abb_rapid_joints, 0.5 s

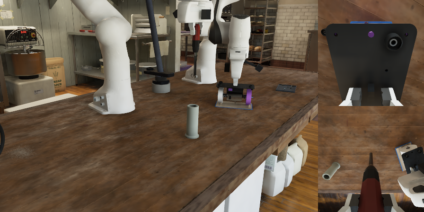R joints 33 -41 -1 155 -1 65 32, 340 -189 335, 0 0 -100, 0 100 0, 27. L joints 10 18 31 136 -19 30 -99, 425 15 112, 0 1 -100, 41 -91 0, 24. Camera 974 -1153 396, -62 72 -30, 76 65 0
T_ROB_R: MoveAbsJ [32.8,-40.7,-1.4,155.3,-1.0,65.5,32.2], vmax, fine, tool0;
T_ROB_R: g_MoveTo 27.0;
T_ROB_L: MoveAbsJ [10.3,17.6,31.3,136.4,-19.0,30.0,-98.7], vmax, fine, tool0;
T_ROB_L: g_MoveTo 24.4;

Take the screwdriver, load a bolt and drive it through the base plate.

T_ROB_R: MoveAbsJ [33.5,-35.9,-0.2,152.1,-0.3,63.8,33.3], vmax, fine, tool0;
T_ROB_R: g_MoveTo 0.0;
T_ROB_L: MoveAbsJ [5.2,8.5,34.7,139.3,-9.2,34.1,-103.4], vmax, fine, tool0;
T_ROB_L: g_MoveTo 19.9;
